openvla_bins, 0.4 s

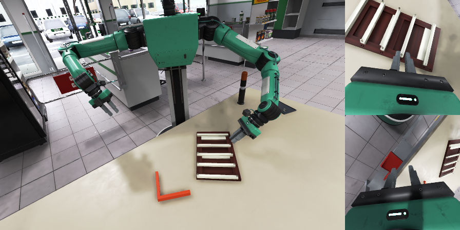R -322 -16 915, 51 72 48, 86 -43 -27, 33. L 299 119 827, -61 67 41, -7 -57 82, 13. Base. Camera 643, -11 -83 -55

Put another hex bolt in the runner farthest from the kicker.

128 128 128 128 128 128 75 163 96 137 173 111 101 23 128 128 128
